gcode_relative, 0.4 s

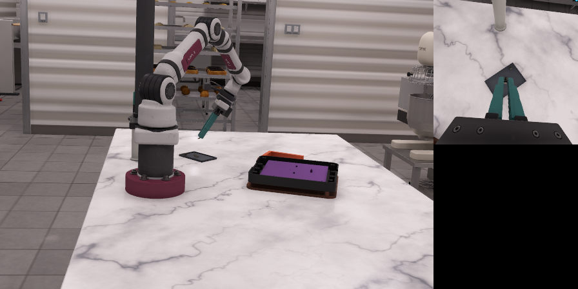R 160 383 85, -51 -3 -86, -4 100 -2, 8. Camera -8 -1574 498, 11 97 -22, 99 -10 5

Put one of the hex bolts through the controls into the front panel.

G91 G1 X51.9 Y-39.6 Z14.5 A-1.2 B-14.9 C-3.2 S0.0
